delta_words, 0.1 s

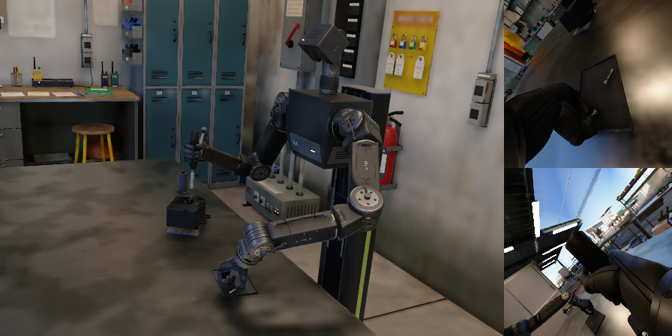R -141 426 1612, 65 -7 -76, -76 -17 -63, 0, tips 30 52 87, 16 29 62, 4 28 62, -8 23 58, -18 23 58. L -3 690 1179, 5 100 -5, 73 -7 -68, 1, tips 14 -30 90, 16 -49 92, 5 -37 62, -8 -34 55, -18 -33 50. Base. Camera 699, 2 28 96, 100 -6 0

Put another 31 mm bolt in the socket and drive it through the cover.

R right 0 tipaway 0t499510494i502510482m500508481r499511483l499511480 L down 5 tipaway 0 open 1t500500500i500500500m500500499r500500501l500500501 B500500500
